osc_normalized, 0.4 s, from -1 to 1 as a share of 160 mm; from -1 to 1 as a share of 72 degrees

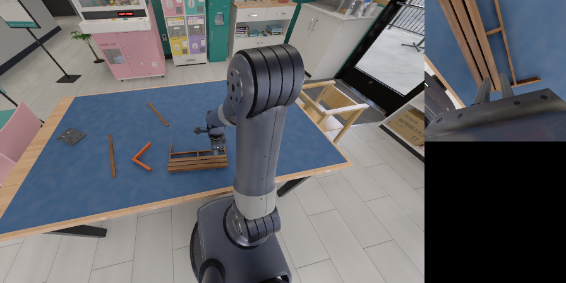R 400 41 70, -5 0 -100, 99 -11 -5, 23. Base. Camera 13 138 687, 59 -12 -80, -20 -98 0

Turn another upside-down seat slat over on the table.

[0.005, 0.000, 0.020, 0.001, -0.027, 0.001, 0.58, 0.000, 0.000, 0.000]
